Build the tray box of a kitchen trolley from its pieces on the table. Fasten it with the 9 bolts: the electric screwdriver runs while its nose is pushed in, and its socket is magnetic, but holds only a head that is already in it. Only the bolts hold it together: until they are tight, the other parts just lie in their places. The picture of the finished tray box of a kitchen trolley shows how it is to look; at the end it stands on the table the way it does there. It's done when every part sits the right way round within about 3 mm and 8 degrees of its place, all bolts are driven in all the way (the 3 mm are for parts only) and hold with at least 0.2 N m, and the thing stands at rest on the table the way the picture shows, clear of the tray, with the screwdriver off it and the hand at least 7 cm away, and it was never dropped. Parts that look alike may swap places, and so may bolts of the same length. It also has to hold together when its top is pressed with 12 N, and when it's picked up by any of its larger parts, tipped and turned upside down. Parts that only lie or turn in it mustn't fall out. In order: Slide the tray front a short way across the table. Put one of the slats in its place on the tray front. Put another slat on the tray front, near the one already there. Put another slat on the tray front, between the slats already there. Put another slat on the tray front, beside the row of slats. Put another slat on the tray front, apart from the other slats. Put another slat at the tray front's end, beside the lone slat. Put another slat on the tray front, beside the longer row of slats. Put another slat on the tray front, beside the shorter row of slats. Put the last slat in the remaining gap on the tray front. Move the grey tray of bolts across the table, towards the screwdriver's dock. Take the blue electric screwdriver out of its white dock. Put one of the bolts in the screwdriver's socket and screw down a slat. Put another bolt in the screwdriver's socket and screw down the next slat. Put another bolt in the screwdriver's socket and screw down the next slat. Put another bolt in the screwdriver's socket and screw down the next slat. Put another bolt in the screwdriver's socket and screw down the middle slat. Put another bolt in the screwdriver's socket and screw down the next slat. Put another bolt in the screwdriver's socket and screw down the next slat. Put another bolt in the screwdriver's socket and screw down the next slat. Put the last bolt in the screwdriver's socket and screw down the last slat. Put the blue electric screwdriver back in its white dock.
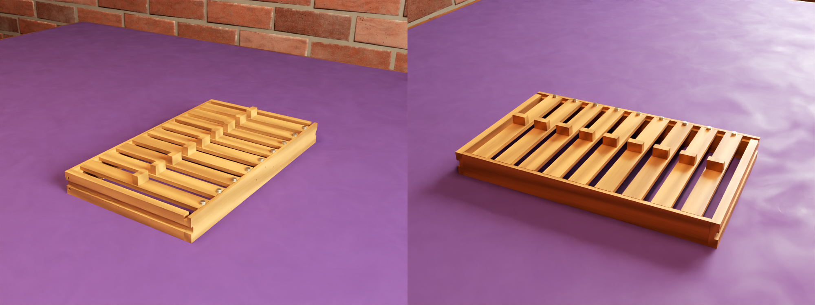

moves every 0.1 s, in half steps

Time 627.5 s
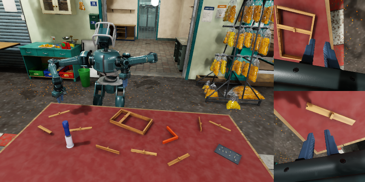C528 R340688546486597519458511410024e311627602 L480656559504600497549501587021e537605606

R486546471497562515500 L500468522e506488516
R488540472495558514500 L499486512
R488536475495550514500
R489528480498538511500 L500502500
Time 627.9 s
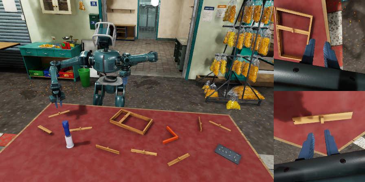C528 R338696540484596523425503434024e317630597 L480653561503600497549501587021e538604608

R493518486497524508500
R496508495498512503500
R498502499499504502500
R500500500
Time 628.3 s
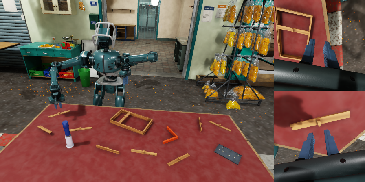C528 R337698539484596523419501441024e319631595 L480653561503600498549501587021e538604608

hold
hold
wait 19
R500506500
R497512501
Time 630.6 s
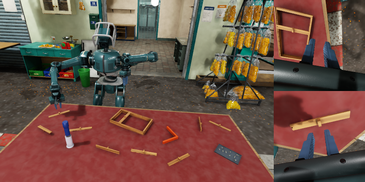C528 R337698539484596523419501441024e319631595 L480653561503600498549501587021e538604608

R495526504
R494536505
R493542507
R492542504
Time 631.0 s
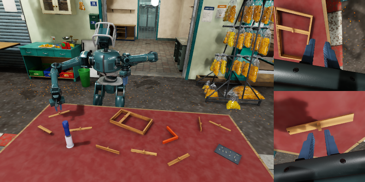C528 R336705540484596523419501441024e319635595 L480653561503600498549501587021e538604608

R493536503
R497528501
R500518500
R500510500
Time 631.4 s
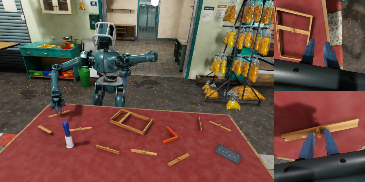C528 R335711540484596523419501441024e320638595 L480653561503600498549501587021e538604608

hold
hold
R500500500500498500476
hold
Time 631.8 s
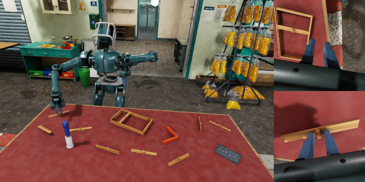C528 R335712540484596523420501440022e320638595 L480653561503600498549501587021e538604608

R500500500500500500500
hold
hold
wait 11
R500494500
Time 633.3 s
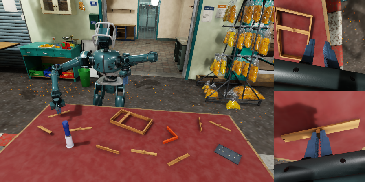C528 R335712540484596523420501440007e320638595 L480653561503600498549501587021e538604608

R500486500
R501466498
R499446497
R501432498
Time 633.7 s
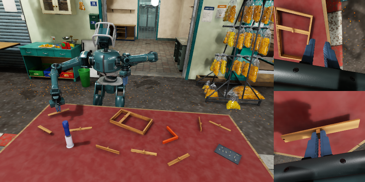C528 R335705540483596523420500440007e318635596 L480653561503600498549501587021e538604608

R503424499
R503436499
R500456500
R501478503
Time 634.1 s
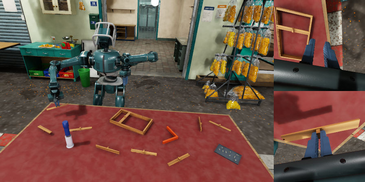C528 R336692540484596523420501440007e317629597 L480653561503600498549501587021e538604608

hold
R500498500
hold
hold
